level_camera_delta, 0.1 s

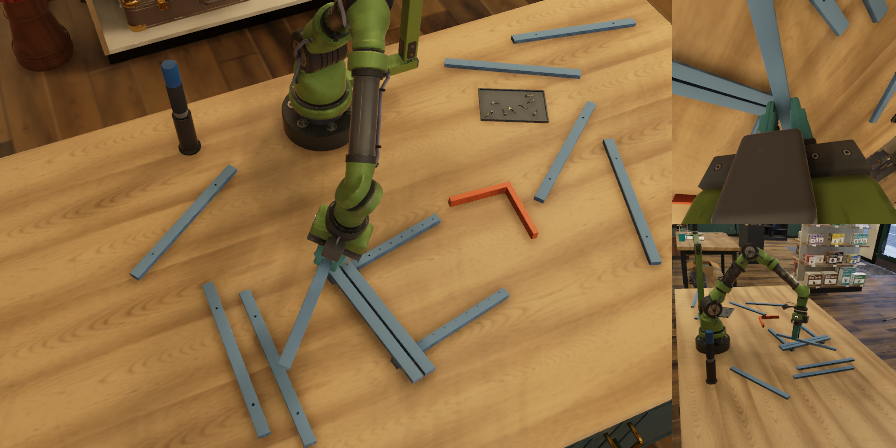R -20 1081 685, -23 97 8, -92 -24 31, 21. Camera 1171, 0 82 57, 100 1 0

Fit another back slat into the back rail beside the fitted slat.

R525502502500466502497
